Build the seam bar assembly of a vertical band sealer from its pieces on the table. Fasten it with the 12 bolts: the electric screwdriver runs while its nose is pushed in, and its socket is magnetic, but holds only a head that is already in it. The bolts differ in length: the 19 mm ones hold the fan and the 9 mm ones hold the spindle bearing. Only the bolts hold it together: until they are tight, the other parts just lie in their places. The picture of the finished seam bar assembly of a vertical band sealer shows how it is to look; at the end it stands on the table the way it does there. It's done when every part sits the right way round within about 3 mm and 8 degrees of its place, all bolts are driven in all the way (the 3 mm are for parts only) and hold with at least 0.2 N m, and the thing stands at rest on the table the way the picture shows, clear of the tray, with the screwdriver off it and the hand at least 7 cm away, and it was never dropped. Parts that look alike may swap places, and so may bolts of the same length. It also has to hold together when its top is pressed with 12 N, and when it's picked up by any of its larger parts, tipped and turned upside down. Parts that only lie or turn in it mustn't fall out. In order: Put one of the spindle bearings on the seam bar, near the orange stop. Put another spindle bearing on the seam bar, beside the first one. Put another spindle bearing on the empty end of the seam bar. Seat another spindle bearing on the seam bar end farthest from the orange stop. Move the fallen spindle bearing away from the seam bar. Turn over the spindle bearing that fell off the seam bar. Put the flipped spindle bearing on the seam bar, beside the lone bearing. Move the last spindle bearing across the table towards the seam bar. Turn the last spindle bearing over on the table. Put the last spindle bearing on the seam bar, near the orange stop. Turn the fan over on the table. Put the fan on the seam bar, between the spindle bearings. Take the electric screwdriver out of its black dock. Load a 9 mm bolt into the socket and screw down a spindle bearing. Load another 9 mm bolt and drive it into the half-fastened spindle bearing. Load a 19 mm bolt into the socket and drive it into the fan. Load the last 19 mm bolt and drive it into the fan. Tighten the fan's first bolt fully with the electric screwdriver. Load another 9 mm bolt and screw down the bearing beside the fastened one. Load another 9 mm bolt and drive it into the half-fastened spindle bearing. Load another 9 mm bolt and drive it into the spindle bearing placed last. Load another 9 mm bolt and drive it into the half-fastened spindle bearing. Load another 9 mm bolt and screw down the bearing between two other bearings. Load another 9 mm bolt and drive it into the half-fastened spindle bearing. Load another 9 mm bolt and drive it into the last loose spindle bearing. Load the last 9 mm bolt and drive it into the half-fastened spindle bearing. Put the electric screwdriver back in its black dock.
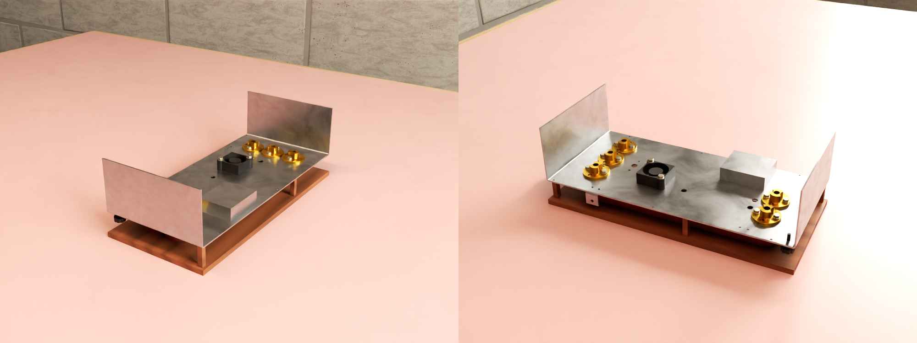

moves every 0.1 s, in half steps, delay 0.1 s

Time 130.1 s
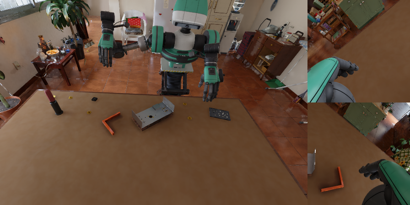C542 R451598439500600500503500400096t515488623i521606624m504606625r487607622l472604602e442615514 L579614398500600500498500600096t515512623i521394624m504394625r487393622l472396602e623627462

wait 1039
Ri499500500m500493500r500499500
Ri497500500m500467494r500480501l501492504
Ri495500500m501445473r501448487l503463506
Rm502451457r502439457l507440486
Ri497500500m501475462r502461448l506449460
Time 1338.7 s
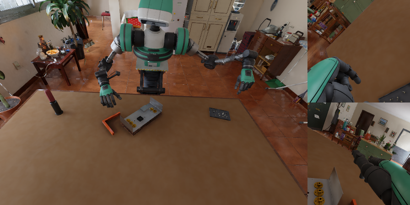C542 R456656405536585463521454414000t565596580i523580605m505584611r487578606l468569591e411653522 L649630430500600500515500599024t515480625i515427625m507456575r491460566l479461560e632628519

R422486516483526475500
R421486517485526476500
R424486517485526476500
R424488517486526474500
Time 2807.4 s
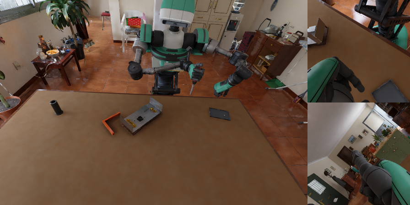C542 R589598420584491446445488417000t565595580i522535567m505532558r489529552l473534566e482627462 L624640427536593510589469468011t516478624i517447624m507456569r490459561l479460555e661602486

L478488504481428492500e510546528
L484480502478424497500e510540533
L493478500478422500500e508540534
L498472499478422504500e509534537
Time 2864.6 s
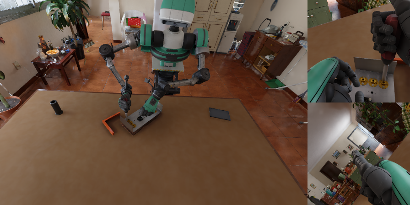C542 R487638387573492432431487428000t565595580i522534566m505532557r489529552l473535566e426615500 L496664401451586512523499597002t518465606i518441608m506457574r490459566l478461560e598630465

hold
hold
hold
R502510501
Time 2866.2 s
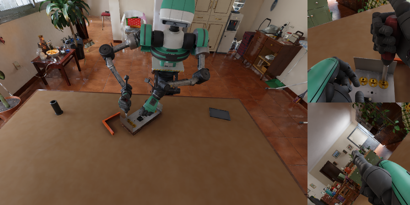C542 R487638387573492432431487428000t565595580i522534566m505532557r489529552l473535566e426616500 L496664401451586512523499597002t518465606i518441608m506457574r490459566l478461560e598630465

R502510501
hold
R502512501
hold
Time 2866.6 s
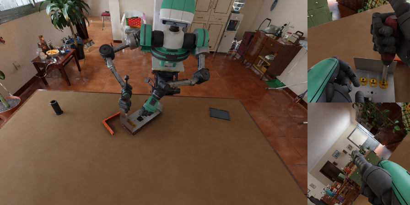C542 R487638387573492432431487428000t565595580i522534566m505532557r489529552l473535566e426616500 L496664401451586512523499597002t518465606i518441608m506457574r490459566l478461560e598630465

hold
hold
hold
hold
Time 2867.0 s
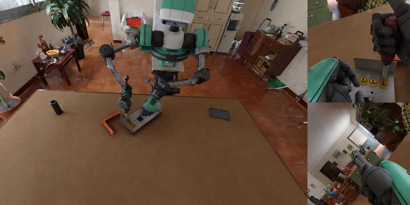C542 R487639387573492432431487428000t565595580i522534566m505532557r489529552l473535566e426616500 L496664401451586512523499597002t518465606i518441608m506457574r490459566l478461560e598630465

hold
hold
Ri500501496
R500510500499500497500
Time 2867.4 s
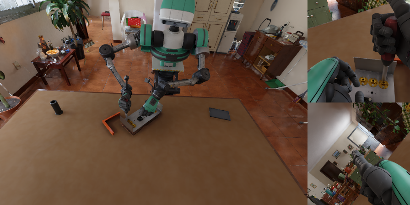C542 R487639387573492432432487428000t565595580i522534565m505531557r489529551l473534566e426616500 L496664401451586512523499597002t518465606i518441608m506457574r490459566l478461560e598630465

Ri500501496
hold
hold
hold
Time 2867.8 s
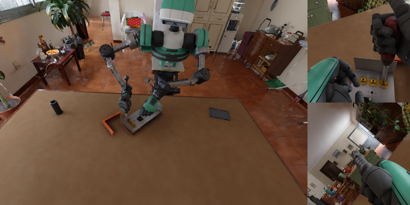C542 R487639387573492432432487428000t565595580i522534566m505532557r489529552l473534566e426616500 L496664401451586512523499597002t518465606i518441608m506457574r490459566l478461560e598630465

hold
R500504500
R497496501
R496490502
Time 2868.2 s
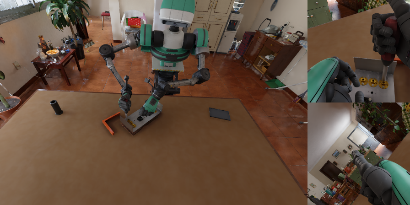C542 R487639387573492432432487428000t565595580i522534566m505532557r489529552l473534566e426616500 L496664401451586512523499597002t518465606i518441608m506457574r490459566l478461560e598630465

R496486502
R496478502
R499468502
R501476503
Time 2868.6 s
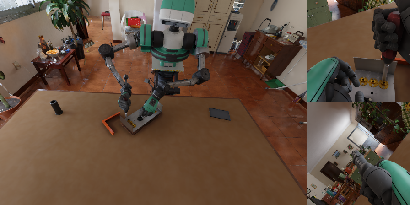C542 R486636387573491432431488428000t565595580i521534565m505532557r489529552l473535566e425615501 L496665401451586513523499597002t518465606i518441608m506457574r490459566l478461560e598630465

L502500501
hold
hold
hold
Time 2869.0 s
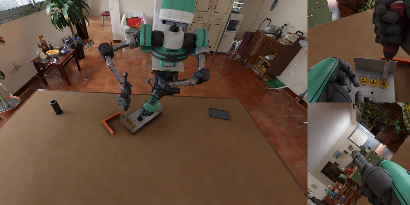C542 R486633387573491432432488428000t565595580i521534565m505532557r489529552l473535566e425613501 L496665401451586512523499597002t518465606i518441608m506457574r490459566l478461560e598630465

R502498501
hold
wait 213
R503492502 L502500501
R511478505 L506504502501500503500
